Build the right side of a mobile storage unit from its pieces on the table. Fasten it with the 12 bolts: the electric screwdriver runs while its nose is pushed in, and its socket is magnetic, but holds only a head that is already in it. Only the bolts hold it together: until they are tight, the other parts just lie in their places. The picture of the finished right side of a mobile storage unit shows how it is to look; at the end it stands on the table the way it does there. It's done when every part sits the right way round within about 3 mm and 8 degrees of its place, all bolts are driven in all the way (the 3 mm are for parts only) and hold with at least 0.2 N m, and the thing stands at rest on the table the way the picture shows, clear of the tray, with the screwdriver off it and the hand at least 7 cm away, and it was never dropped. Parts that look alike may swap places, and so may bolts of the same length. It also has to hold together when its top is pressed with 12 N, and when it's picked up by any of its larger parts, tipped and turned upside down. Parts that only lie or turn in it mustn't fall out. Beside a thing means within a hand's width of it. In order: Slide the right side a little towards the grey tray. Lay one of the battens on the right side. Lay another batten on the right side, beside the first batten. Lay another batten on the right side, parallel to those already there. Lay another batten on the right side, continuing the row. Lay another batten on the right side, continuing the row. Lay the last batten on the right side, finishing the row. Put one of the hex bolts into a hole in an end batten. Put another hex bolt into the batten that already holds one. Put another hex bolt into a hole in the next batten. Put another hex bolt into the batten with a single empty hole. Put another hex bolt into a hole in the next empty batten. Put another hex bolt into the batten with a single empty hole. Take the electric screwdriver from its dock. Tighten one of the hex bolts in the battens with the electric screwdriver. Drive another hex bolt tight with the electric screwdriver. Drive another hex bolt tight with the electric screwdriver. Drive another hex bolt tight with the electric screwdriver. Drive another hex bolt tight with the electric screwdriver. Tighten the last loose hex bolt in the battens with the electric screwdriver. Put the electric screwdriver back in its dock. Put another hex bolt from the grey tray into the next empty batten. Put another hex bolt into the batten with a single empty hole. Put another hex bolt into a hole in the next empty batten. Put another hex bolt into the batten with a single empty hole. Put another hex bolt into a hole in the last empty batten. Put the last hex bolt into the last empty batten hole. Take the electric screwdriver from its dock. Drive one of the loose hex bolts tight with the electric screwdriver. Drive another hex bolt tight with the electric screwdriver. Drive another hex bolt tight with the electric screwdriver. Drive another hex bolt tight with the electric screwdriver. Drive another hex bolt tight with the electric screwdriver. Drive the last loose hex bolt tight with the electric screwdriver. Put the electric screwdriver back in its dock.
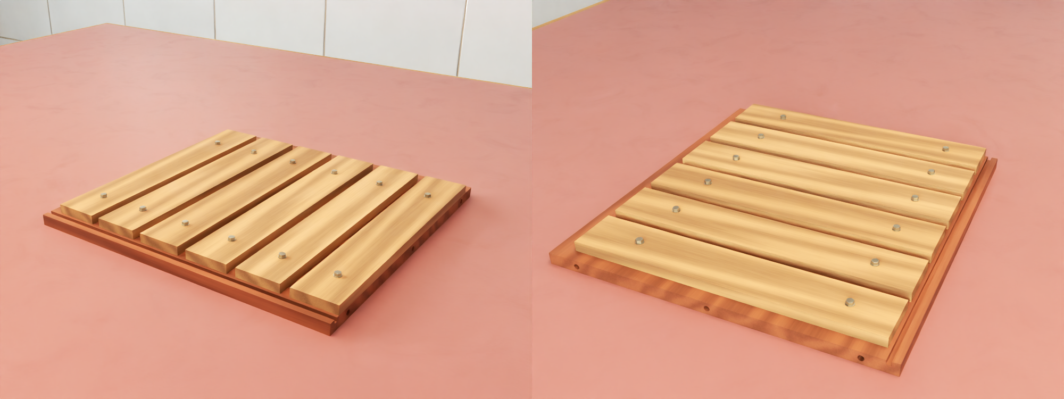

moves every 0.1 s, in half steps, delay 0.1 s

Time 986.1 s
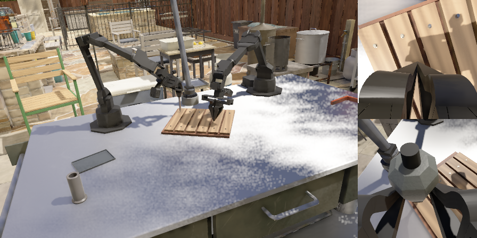C523 R494604582557568545558505419031 L530632538484597480421500561000

hold
hold
L488454492
R498510499
hold
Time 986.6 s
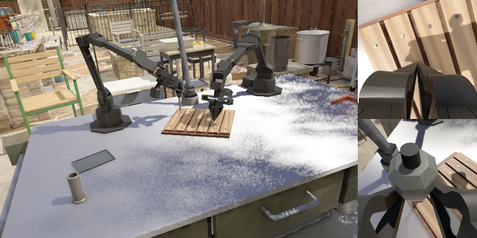C523 R494605582557568545558505419031 L530632538484597480421500561000

hold
R498510499
hold
hold
R496510499
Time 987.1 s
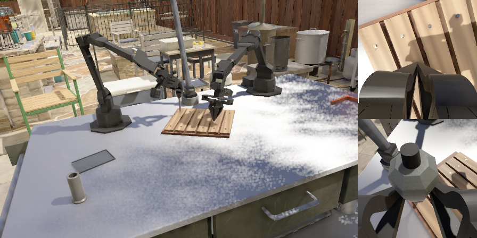C523 R494605582557568545558505419031 L530632538484597480421500561000

hold
hold
R499510497
hold
R499512497
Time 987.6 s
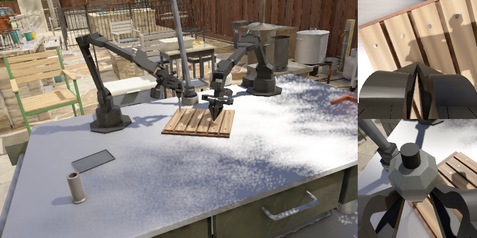C523 R494605582557568545558505419031 L530632538484597480421500561000

hold
R497512497
hold
hold
R497512497497500503500
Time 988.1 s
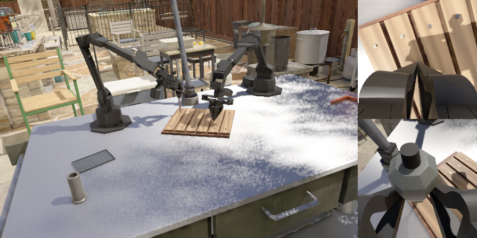C523 R494605582557568545558505419031 L530632538484597480421500561000

hold
R497512497
hold
R497512497
hold
